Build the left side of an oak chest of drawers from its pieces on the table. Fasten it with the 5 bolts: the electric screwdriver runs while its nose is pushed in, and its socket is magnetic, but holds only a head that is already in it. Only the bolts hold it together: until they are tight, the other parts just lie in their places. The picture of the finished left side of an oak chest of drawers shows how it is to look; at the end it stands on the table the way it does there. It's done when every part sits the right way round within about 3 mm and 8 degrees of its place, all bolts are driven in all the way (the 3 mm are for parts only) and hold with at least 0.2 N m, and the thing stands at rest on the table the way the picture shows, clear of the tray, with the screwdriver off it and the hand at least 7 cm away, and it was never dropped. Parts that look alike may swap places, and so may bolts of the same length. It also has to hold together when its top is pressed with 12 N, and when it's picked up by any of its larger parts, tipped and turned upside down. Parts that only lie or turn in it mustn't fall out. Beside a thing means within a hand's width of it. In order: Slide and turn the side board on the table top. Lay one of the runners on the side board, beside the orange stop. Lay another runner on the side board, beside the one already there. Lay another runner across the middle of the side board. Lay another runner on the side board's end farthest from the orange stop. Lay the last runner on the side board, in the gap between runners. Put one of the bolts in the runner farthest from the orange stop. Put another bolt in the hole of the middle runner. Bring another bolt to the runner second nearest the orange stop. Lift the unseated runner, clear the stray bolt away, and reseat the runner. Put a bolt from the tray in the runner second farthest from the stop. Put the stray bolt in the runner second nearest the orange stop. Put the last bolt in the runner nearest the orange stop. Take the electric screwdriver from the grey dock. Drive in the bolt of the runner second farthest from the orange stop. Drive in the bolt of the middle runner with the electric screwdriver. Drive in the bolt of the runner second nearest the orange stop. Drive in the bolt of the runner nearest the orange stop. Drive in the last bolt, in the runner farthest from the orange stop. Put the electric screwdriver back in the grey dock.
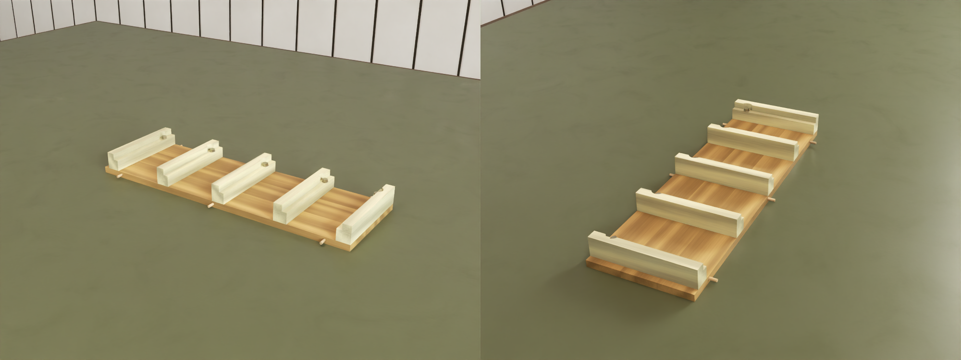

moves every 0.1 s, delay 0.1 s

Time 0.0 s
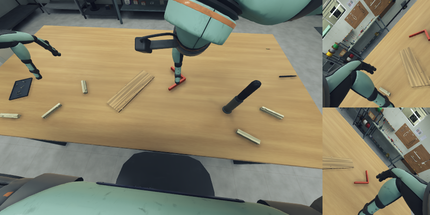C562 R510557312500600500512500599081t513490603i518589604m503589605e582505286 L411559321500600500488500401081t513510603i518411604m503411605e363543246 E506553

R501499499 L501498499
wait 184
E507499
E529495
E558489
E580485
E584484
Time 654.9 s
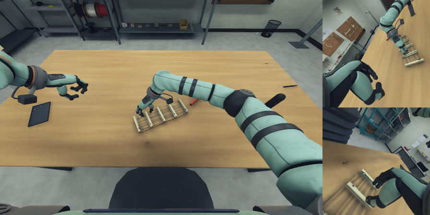C556 R481625325501600500408501460031t513517605i518562606m504559604e564574301 L422582320500600500441500419003t515472590i516449591m505463562e364540243 E500548

Rt501478498i496519498m502485465
Rt500484497m501494477
Rt500491498i498505498m500499487
Ri499503499
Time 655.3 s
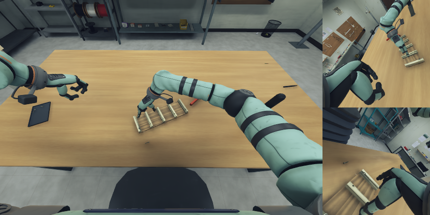C556 R481625325501600500408501460055t513494604i514586605m505537568e564574301 L422582320500600500441500419003t515472590i516449591m505463562e364540243 E500548

hold
hold
hold
hold
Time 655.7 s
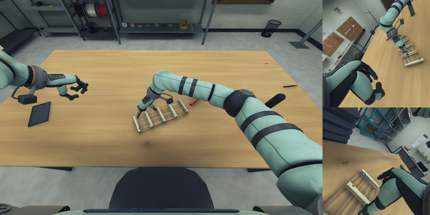C556 R481625325501600500408501460060t513490603i513589604m505537563e564574301 L422582320500600500441500419003t515472590i516449591m505463562e364540243 E500548

hold
R501498498500501501500
R501498497500502501500
R502499495499505500500t500508500i500495501
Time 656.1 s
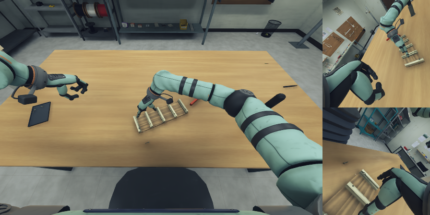C556 R481625325501600500408500461061t513490603i513589604m505537563e564574301 L423582320500600500441500419003t515472590i516449591m505463562e364540243 E500548

R502500492497510501500t500512496i500490498
R502501490497513501500t500515490i500489495
R503501489497515501500t500513487i500488488
R503501488496517501500t500512490i500489488e516500498
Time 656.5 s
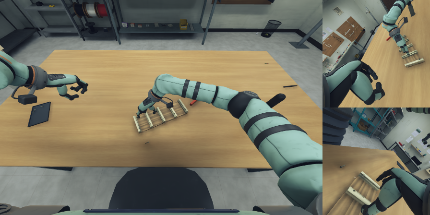C556 R481625321499600496403498477040t513504598i513577601m505537563e570575300 L423582320500600500441500419003t515472590i516449591m505463562e364540243 E500548

R503501488496518501500t501511495i501490492
R503500488496517502500t501510498i501490497
R503500487496517502500t501511500i501490500
R503501487496517501500t501509500i501488500
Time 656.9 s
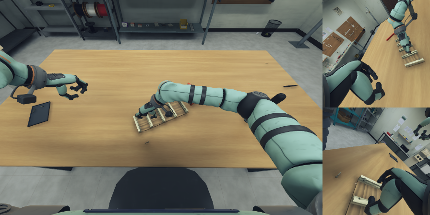C556 R482626317496600492400496500023t513516591i513565591m505537563e575575299 L422582320500600500441500419003t515472590i516449591m505463562e364540243 E500548

R503501488496517501500i501490500
R503501488496518502500i501495500
R503501488496517502500t500504500i500496500
R503501487495517501500t499496499i500497499
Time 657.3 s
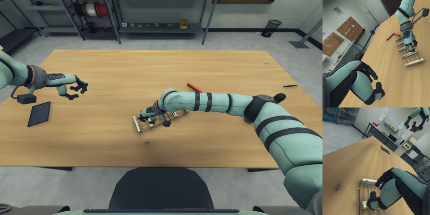C556 R482627311491599487404495528008t514524591i515553592m505537563e580577296 L422582320500600500441500419003t515472590i516449591m505463562e364540243 E500548

R503501487495517501500t500499498i501494498m500500498
R503501488496517501500t500502498i501493497m500500497
R503501488496518501500
R503501487496518501500t501504499m500500497
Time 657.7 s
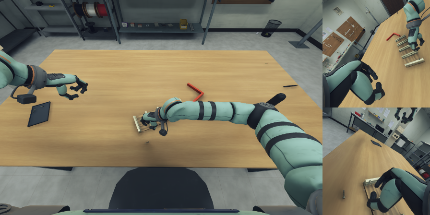C556 R483628306486598484415496552005t514524590i515548590m505537561e583582292 L422582320500600500441500419003t515472590i516449591m505463562e364540243 E500548

R504501487497517501500t500501501i499505502m500500502
R504501487497517501500
R504501487496517502500
R504501487496517502500m500500502
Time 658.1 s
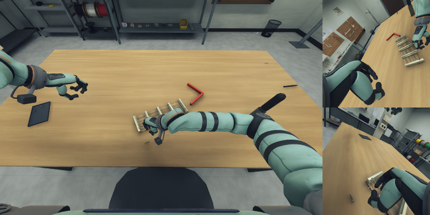C556 R484629301479596483432498573003t514527590i515549591m505536561e584591287 L422582320500600500441500419003t515472590i516449591m505463562e364540243 E500548

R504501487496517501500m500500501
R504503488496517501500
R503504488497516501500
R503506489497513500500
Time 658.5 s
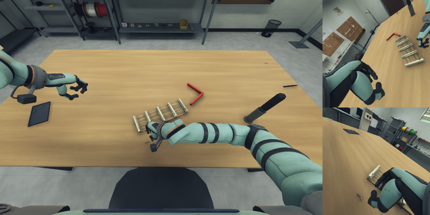C556 R485630296472595484454502589004t514527590i515551591m505536562e582599280 L422582320500600500441500419003t515472590i516449591m505463562e364540243 E500548

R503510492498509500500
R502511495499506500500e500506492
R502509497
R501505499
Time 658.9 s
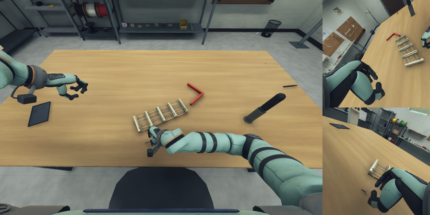C556 R486634293469594485468505595004t514527590i515551591m505536562e581605274 L422582321500600500441500419003t515472590i516449591m505463562e364540244 E500548

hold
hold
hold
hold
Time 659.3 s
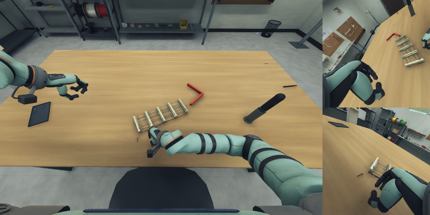C556 R486636293469594485469505595004t514527590i515551591m505536562e581605274 L422582321500600500441500419003t515472590i516449591m505463562e364540244 E500548

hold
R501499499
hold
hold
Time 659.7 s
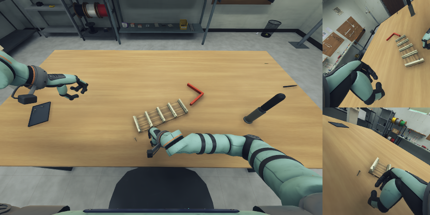C556 R486636293469594485468505595004t514527590i515551591m505536562e581605274 L422582321500600500441500419003t515472590i516449591m505463562e364540244 E500548

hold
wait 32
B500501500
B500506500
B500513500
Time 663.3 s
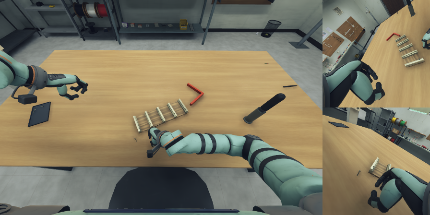C556 R486636293469594485468505595004t514527590i515551591m505536562e581605274 L422582321500600500441500419003t515472590i516449591m505463562e364540244 E500548

B500519500
B500526500
B500532500
B500538500
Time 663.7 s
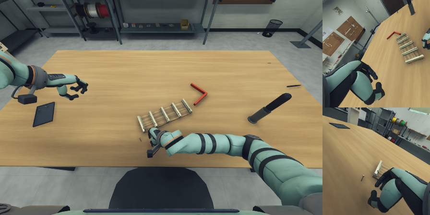C556 R486636293469594485468505595004t514527590i515551591m505536562e580605274 L422582321500600500441500419003t515472590i516449591m505463562e363540244 E500548

B500543500
B500548499
B501553499
B501558500
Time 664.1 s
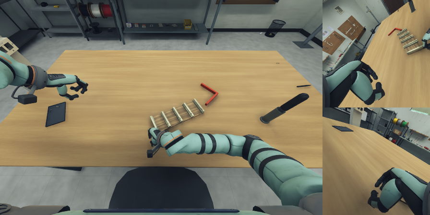C556 R486636293469594485468505595004t514527590i515551591m505536562e580605274 L422582321500600500441500419003t515472590i516449591m505463562e364540244 E500548

B500562500
B500565500
B500567500
B500569500
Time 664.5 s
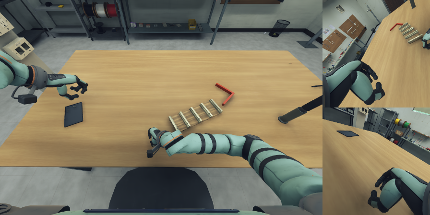C556 R486636293469594485468505595004t514527590i515551591m505536562e577605274 L422582321500600500441500419003t515472590i516449591m505463562e360540244 E500548

B500570499
B501570499
B501571500
B500570500
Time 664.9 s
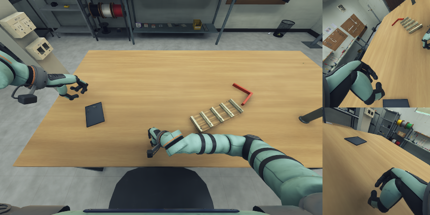C556 R486636293469594485468505595004t514527590i515551591m505536562e581605274 L422582321500600500441500419003t515472590i516449591m505463562e364540244 E500548

B500569500
B500567500
B500564500
B500562499
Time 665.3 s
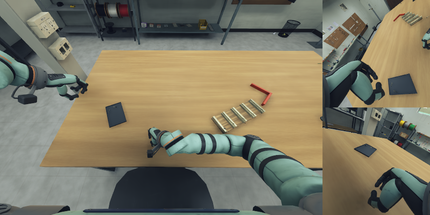C556 R486636293469594485468505595004t514527590i515551591m505536562e582605274 L423582321500600500441500419003t515472590i516449591m505463562e365540244 E500548

B501559499
B501554500
B500549500
B500544500
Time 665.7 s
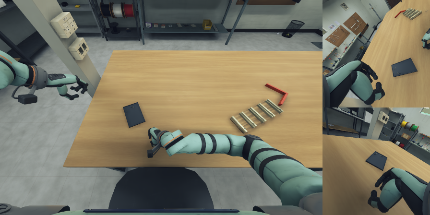C556 R486636293469594485469505595004t514527590i515551591m505536562e582605274 L423583321500600500441500419003t515472590i516449591m505463562e365540244 E500548

B500538500
B500533500
B500527500
B500520500
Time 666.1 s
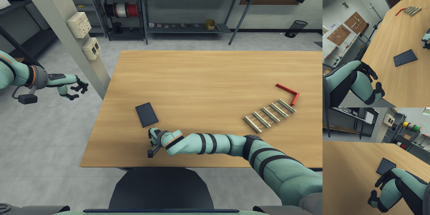C556 R487636293469594485469505595004t514527590i515551591m505536562e582605274 L423582321500600500441500419003t515472590i516449591m505463562e365540244 E500548

B500514500
B500507500
hold
hold
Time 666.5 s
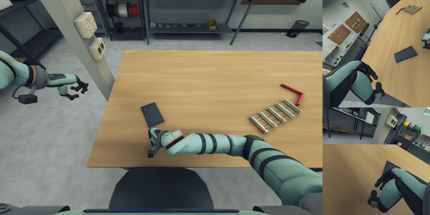C556 R487636293469594485469505595004t514527590i515551591m505536562e583605274 L423582321500600500441500419003t515472590i516449591m505463562e365540244 E500548

hold
hold
hold
hold
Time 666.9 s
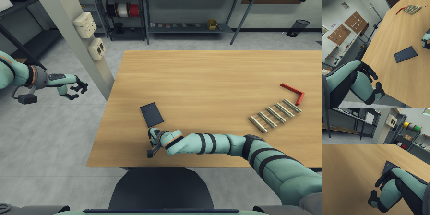C556 R486636293469594485468505595004t514527590i515551591m505536562e581605274 L422582321500600500441500419003t515472590i516449591m505463562e364540244 E500548

hold
hold
L501498499
hold
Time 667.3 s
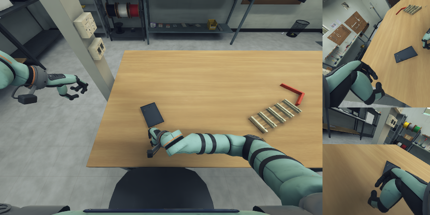C556 R486636293469594485468505595004t514527590i515551591m505536562e581605274 L422582321500600500441500419003t515472590i516449591m505463562e364540244 E500548

hold
hold
hold
R501498503500501500500
R501497508500502500500
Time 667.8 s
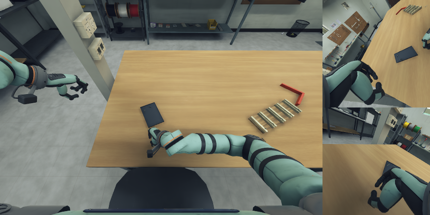C556 R486636293469594485469505595004t514527590i515551591m505536562e581605274 L422582321500600500441500419003t515472590i516449591m505463562e364540244 E500548

R501496518501504500500
R501495529501506500500
R501494537501508501500
R500493543502510501500e492491514
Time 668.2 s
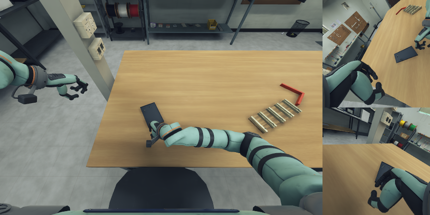C556 R486635303468594488476505597004t514527590i515551591m505536562e580604276 L422582321500600500441500419003t515472590i516449591m505463562e364540244 E500548

R500493545502511500500
R501492546502511500500 L501498498
R502492545502510500500
R502494543502510500500e488489513
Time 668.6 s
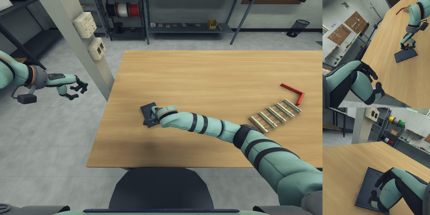C556 R486632324467594495492503600004t514527590i515551591m505536562e576600282 L422582320500600500441500419003t515472590i516449591m505463562e364540243 E500548

R502496540502510501500
R502498536502509501500
R502502528502507500500
R501506518502505500500
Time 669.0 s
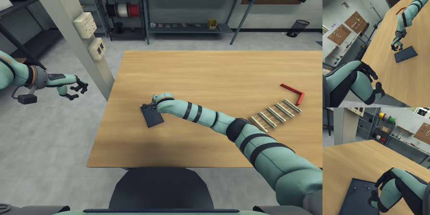C556 R487632342466594501505501600004t514527590i515551591m505536562e570596287 L422582321500600500441500419003t515472590i516449591m505463562e364540243 E500548

R501507509
R501505502
R501502499
hold
